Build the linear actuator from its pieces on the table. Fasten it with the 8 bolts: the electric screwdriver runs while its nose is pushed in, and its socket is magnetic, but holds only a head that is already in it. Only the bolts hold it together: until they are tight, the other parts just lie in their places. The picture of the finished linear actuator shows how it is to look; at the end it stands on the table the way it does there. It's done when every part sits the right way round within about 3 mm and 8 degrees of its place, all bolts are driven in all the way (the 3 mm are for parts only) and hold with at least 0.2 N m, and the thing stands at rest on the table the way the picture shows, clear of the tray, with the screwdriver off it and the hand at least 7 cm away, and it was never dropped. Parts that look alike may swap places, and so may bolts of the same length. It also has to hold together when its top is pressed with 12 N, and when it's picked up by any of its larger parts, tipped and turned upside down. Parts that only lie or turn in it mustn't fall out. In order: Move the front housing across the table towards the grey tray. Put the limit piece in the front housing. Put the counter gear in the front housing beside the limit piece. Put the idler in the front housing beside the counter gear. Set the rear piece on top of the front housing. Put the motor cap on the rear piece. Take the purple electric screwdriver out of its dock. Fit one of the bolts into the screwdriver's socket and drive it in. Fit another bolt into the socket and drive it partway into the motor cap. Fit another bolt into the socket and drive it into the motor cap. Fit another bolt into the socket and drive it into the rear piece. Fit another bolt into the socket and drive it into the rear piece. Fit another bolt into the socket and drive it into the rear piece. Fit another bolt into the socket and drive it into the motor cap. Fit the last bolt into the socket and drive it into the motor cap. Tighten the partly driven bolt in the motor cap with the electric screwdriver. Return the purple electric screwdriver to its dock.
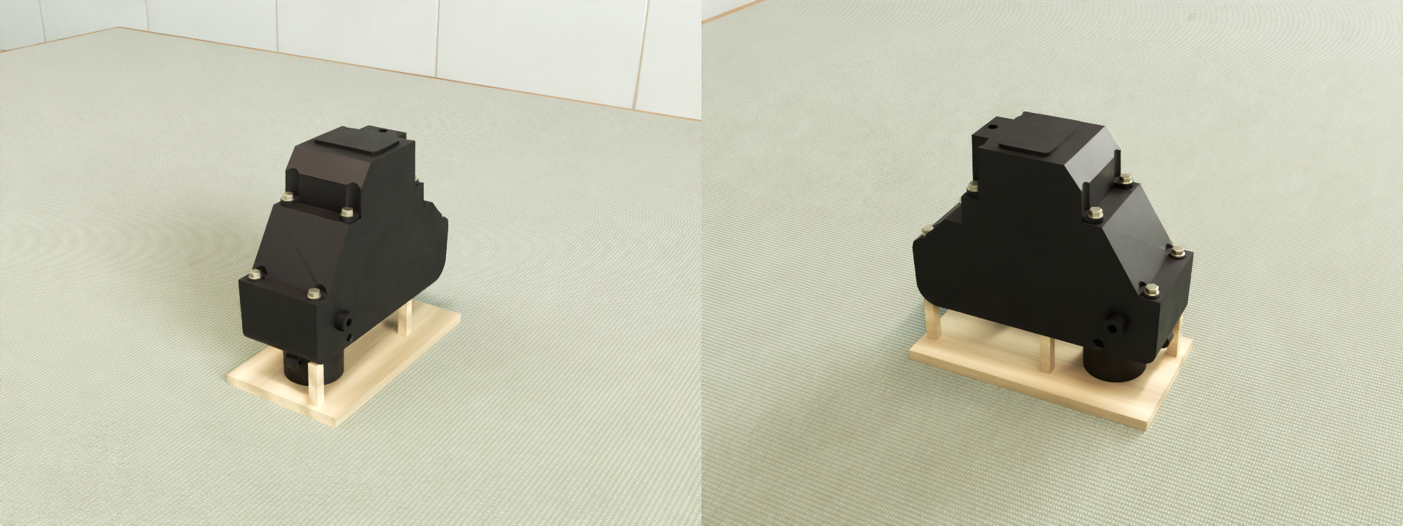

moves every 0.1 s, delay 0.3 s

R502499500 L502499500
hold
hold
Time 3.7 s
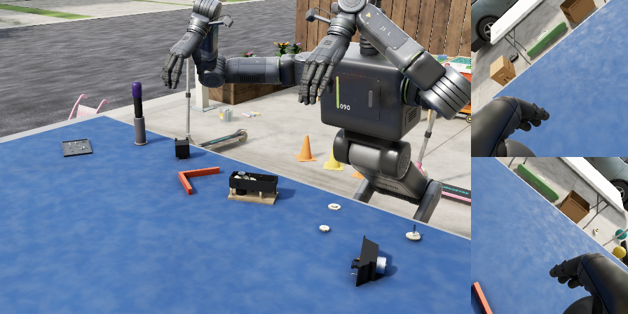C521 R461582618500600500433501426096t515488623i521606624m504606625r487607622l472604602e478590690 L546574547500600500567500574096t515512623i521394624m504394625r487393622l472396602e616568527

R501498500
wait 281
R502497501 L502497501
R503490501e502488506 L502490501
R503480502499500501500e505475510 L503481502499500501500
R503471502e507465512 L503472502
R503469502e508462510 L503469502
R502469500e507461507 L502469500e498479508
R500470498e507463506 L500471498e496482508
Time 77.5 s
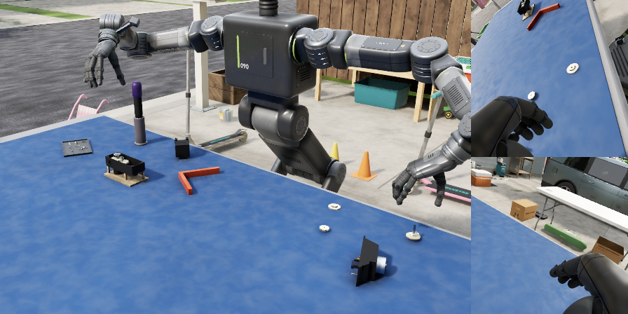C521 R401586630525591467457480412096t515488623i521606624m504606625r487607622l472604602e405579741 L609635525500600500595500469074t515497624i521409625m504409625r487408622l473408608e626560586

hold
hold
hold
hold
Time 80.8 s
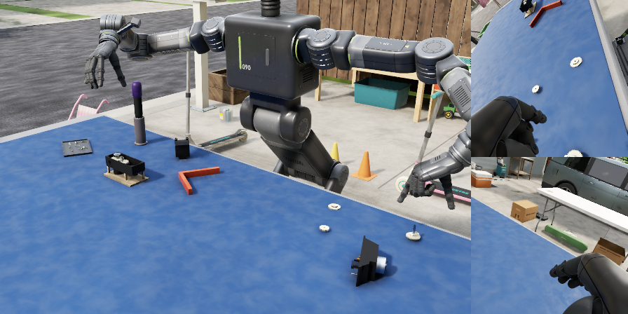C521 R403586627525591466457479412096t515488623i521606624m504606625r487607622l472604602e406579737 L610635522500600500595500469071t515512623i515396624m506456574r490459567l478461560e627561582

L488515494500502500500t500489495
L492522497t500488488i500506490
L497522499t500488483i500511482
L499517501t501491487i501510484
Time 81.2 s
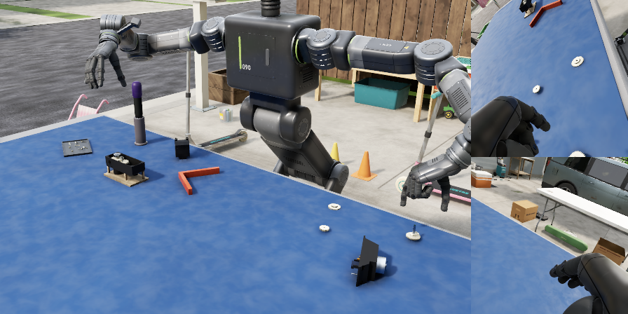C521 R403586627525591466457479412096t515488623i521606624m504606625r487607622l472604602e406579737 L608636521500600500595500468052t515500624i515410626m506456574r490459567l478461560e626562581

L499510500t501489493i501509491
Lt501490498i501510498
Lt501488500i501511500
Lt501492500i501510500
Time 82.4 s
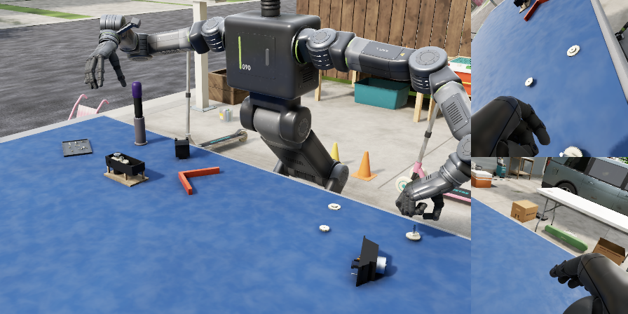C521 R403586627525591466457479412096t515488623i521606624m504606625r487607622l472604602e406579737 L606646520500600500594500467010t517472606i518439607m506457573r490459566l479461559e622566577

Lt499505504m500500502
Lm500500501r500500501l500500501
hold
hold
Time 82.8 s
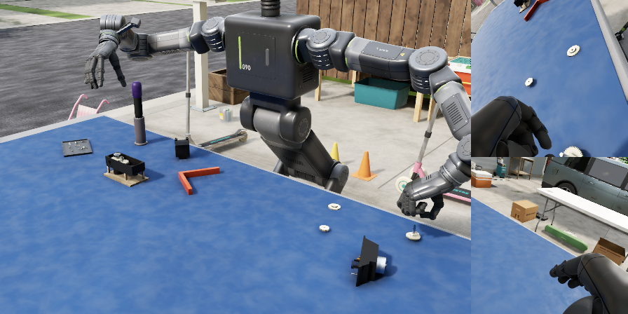C521 R403586627525591466457479412096t515488623i521606624m504606625r487607622l472604602e406579737 L606646520500600500594500467003t518467605i519440607m506457573r490460565l479461559e622566577

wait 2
L499501501
L499504501
L498509501500502500500
L498513501
L498515501500502500500
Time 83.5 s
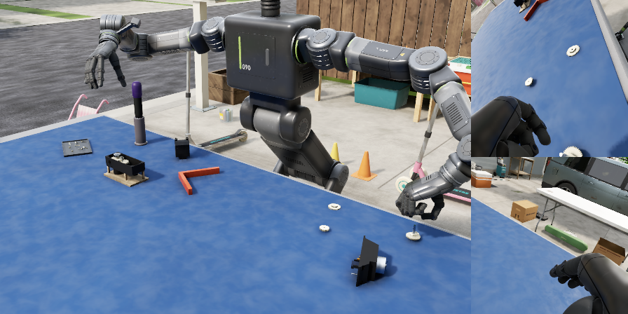C521 R403586627525591466457479412096t515488623i521606624m504606625r487607622l472604602e406579737 L606646520500600500594500467006t517468607i518437608m506457574r490460566l478461560e622566577

L499513501
L499510501
L499506501
L499503500
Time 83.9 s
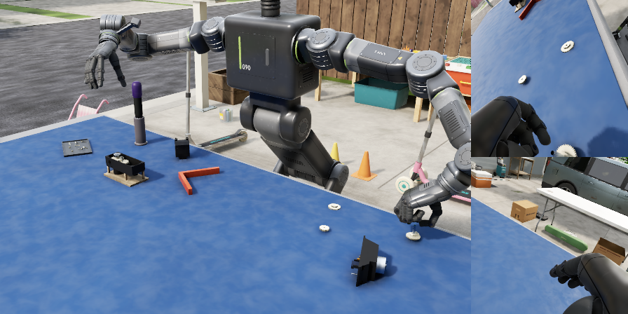C521 R403586627525591466457479412096t515488623i521606624m504606625r487607622l472604602e406579737 L605652520499600500594501465006t517468607i518437608m506457574r490460566l478461560e621568575

hold
hold
Lt501499500i500501500
Lt500495500i500505500
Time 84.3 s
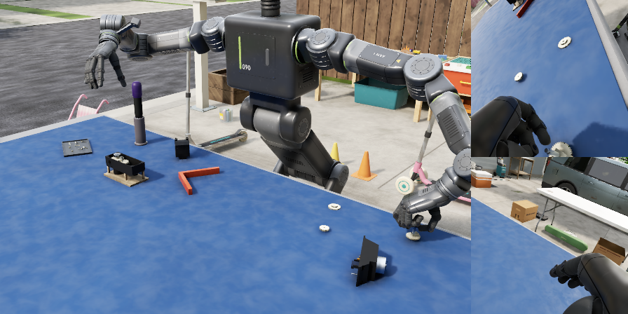C521 R403586627525591466457479412096t515488623i521606624m504606625r487607622l472604602e406579737 L605654520500600500594501465006t517468607i518437608m506457574r490460566l478461560e619570574

hold
Li500505500
Li500505500
Li500505500
Lt501499500i501505500
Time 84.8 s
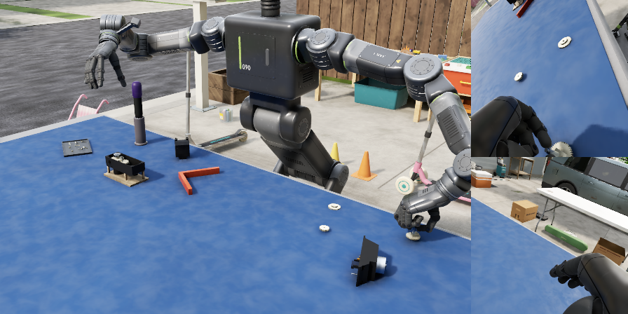C521 R403586627525591466457479412096t515488623i521606624m504606625r487607622l472604602e406579737 L605654520500600500594500465000t517464607i518441608m506457574r490460566l478461560e619570574

Lt500501499i500501499
Lt501499498i501502498m500500498r500500498l501500498
Lt500498498m500500497r500500497
Lt500496499i500503499m500500497l501500497
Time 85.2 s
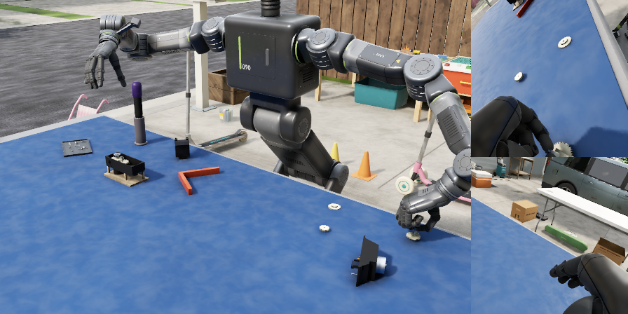C521 R403586627525591466457479412096t515488623i521606624m504606625r487607622l472604602e406579737 L605654520500600500594501465000t517464607i519446609m506457574r490460566l478461560e619570574

Lt500497499i500503499m500500497r500500497
Lm500500497r500500497l500500498
Lm500500497r500500497l500499498
Lm500500497r500499498
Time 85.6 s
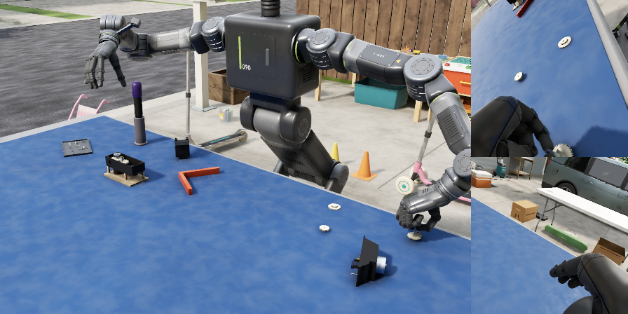C521 R403586627525591466457479412096t515488623i521606624m504606625r487607622l472604602e406579737 L605654520500600500594500465000t517463606i519446608m506457571r490460563l479461557e619570574

Lm500499498r500499498l500499498
hold
Lr500499499
hold
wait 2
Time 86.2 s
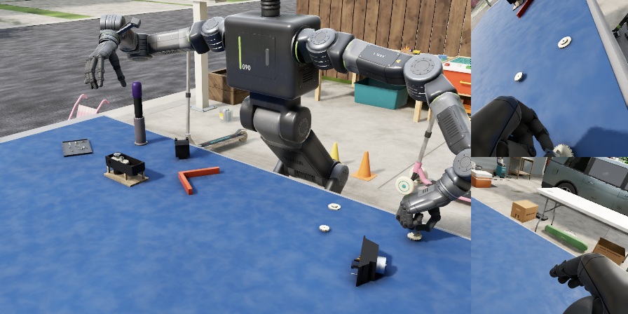C521 R403586627525591466457479412096t515488623i521606624m504606625r487607622l472604602e406579737 L605654520500600500594500465000t517463606i519446608m506456566r490458559l479460553e619570574

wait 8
Li501503498
hold
hold
Li500503499
hold
Lt501497499
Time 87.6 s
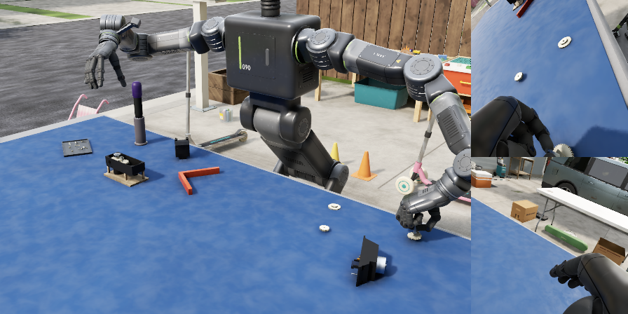C521 R403586627525591466457479412096t515488623i521606624m504606625r487607622l472604602e406579737 L605654520500600500594500465000t517463606i519447608m506456566r490458559l479460553e619570574

hold
hold
hold
hold
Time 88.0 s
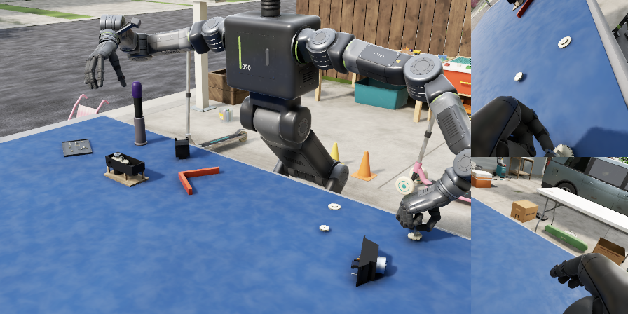C521 R403586627525591466457479412096t515488623i521606624m504606625r487607622l472604602e406579737 L605654520500600500594500465000t517463606i519447608m506456566r490458559l479460553e619570574

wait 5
L500498501
L500494501
L499489501i501503498
L497480501500500499500
L491474504501500498500
L476478511505501495500
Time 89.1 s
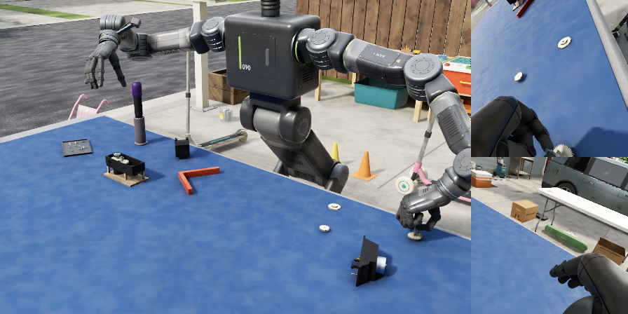C521 R403586627525591466457479412096t515488623i521606624m504606625r487607622l472604602e406579737 L605654520500600500594500465000t517463606i519447608m506456566r490458559l479460553e619570574

L461486518509501493500
L451491521510501491500
L449492520510501491500
L448493520509501490500
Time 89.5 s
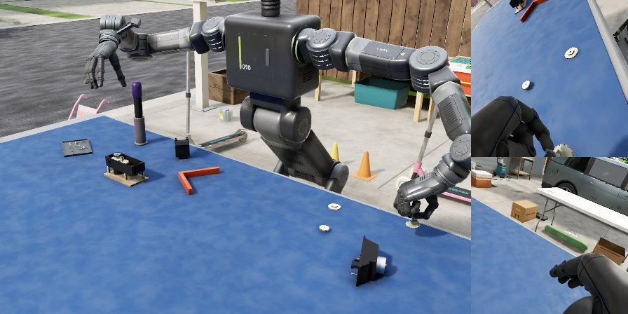C521 R403586627525591466457479412096t515488623i521606624m504606625r487607622l472604602e406579737 L602646522503600503593498464000t518463606i519447608m506456566r490458559l479460553e623565577

L448494520508500490500
L449494521506500490500
L449494522505500491500
L449494523504500491500
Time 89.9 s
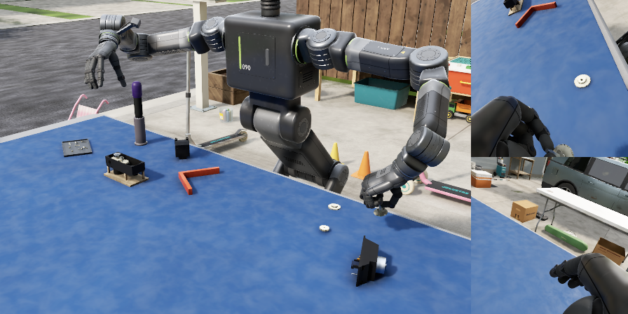C521 R403586627525591466457479412096t515488623i521606624m504606625r487607622l472604602e406579737 L583643531516598516592491462000t518463606i519447608m506456566r490458559l479460553e622565576

L448494523502500490500e480507485
L448495523501500490500
L448495523501500491500
L449496523500499491500
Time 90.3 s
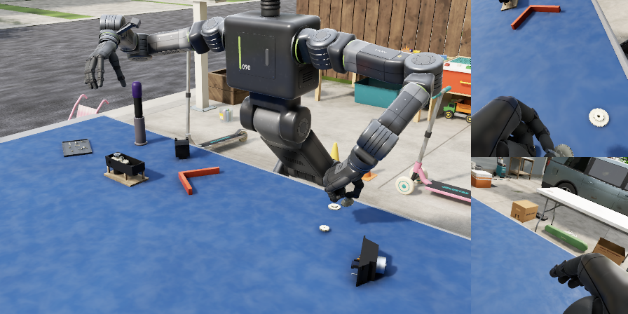C521 R403586627525591466457479412096t515488623i521606624m504606625r487607622l472604602e406579737 L563641540529593523590482461000t518463606i519447608m506456566r490458559l479460553e617569572

L449494521498499492500e468507481
L450494522497499493500
L450495523496499493500t501498499
L449494524495498494500
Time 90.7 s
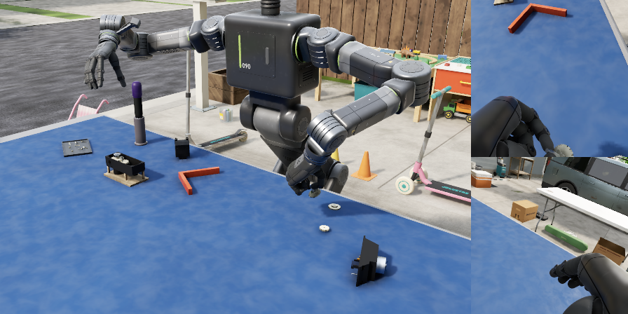C521 R403586627525591466457479412096t515488623i521606624m504606625r487607622l472604602e406578737 L543639549541588524587470461000t518463606i519447608m506456566r490458559l479460553e606573565

L449495525494497495500
L449495525493497496500
L450496524493497497500
L451495524492496499500e456499493
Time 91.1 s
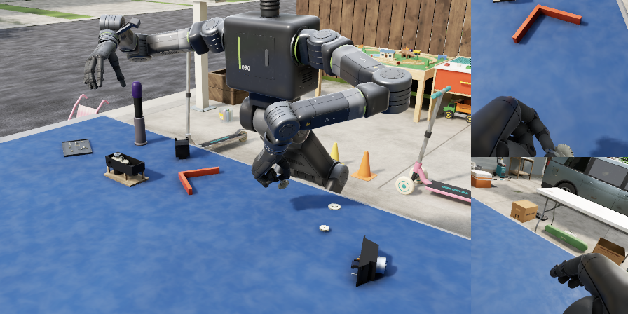C521 R402586627525591466457479412096t515488623i521606624m504606625r487607622l472604602e406579737 L523637558550585520584459464000t518463606i519447608m506456566r490458559l479460553e592575558

L452494525492495500500
L453493525492495501500
L454495524492495502500
L453494522492495504500
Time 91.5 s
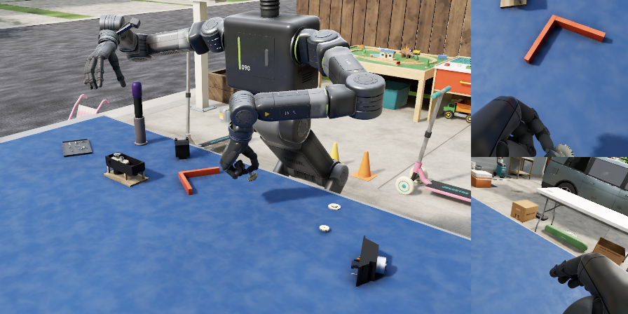C521 R402586627525591466457479412096t515488623i521606624m504606625r487607622l472604602e406579737 L503636567553584514583452472000t518464606i519447608m506456566r490458559l479460553e574577555

L453493522492494505500
L454492522492494507500e461495505
L456493522493493508500
L456494523493493509500
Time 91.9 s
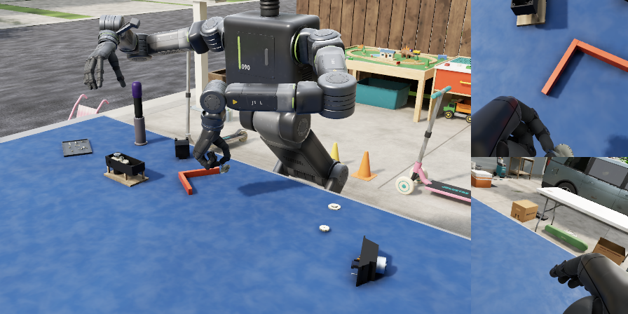C521 R402587627525591466457479412096t515488623i521606624m504606625r487607622l472604602e406579737 L484634576550586508586451483000t518464606i519447608m506456566r490458559l479460553e557577555

L455494524493493509500
L454494525494493510500
L454495524495493511500
L454496522496493512500e467500516
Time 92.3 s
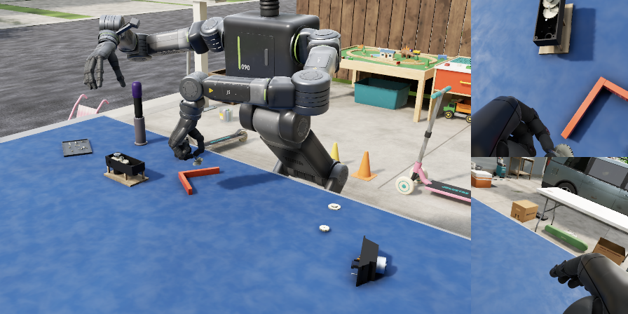C521 R402586627525591466457479412096t515488623i521606624m504606625r487607622l472604602e406579737 L465632585542591504591459496000t518464606i519447608m506456566r490458559l479460553e542575557

L452496521497492513500
L452494520498492515500
L455495520499493516500
L458495519499493515500
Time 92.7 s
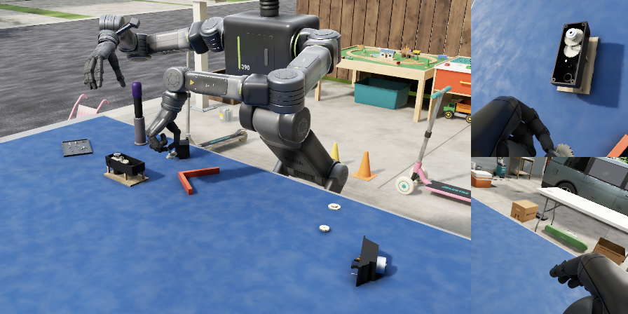C521 R402586627525591466457479412096t515488623i521606624m504606625r487607622l472604602e406579737 L445630594528596500596472508000t518464606i519447608m506456566r490458559l479460553e527576563

L463499518499494514500e479506517
L475509513500496510500
L488520507500498505500
L497519501500499502500
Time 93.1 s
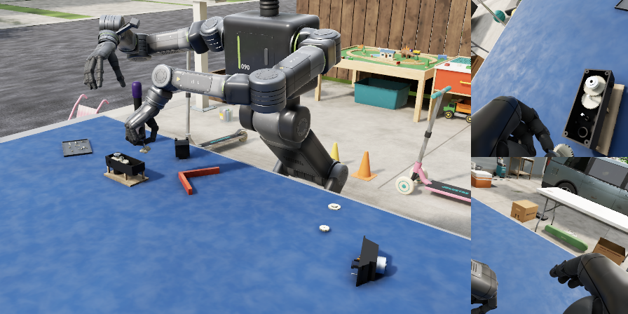C521 R402587627525591466457479412096t515488623i521606624m504606625r487607622l472604602e406579737 L426629602509600500598491518000t518464606i519447608m506456566r490458559l479460553e516578571

L500512500
L502505500
hold
hold
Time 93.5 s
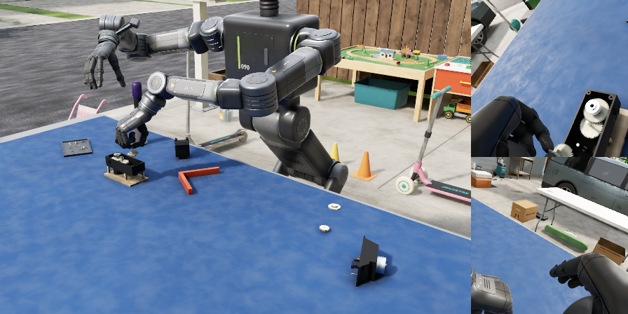C521 R402586627525591466457479412096t515488623i521606624m504606625r487607622l472604602e406579737 L418634606501600500598499522000t518464606i519447608m506456566r490458559l479460553e513582575

hold
hold
hold
hold
hold
